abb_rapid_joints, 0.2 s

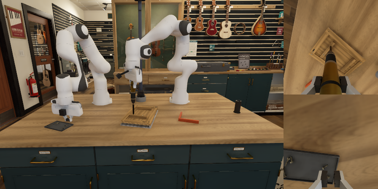R joints -48 26 29 139 -36 21 -152, 520 -470 45, 0 -1 -100, 26 97 0, 11. L joints 21 12 25 117 -6 52 -17, 473 -55 251, 0 -1 -100, -91 -41 0, 31. Camera 1476 -18 463, -97 2 -26, 2 100 -1
T_ROB_R: MoveAbsJ [-47.5,26.1,28.5,139.2,-36.3,21.1,-152.1], vmax, fine, tool0;
T_ROB_R: g_MoveTo 11.4;
T_ROB_L: MoveAbsJ [21.4,12.2,24.7,116.7,-6.0,51.9,-16.6], vmax, fine, tool0;
T_ROB_L: g_MoveTo 30.9;

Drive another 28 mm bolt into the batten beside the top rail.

T_ROB_L: MoveAbsJ [21.4,12.7,24.5,117.0,-6.3,51.2,-16.5], vmax, fine, tool0;
T_ROB_L: g_MoveTo 0.0;
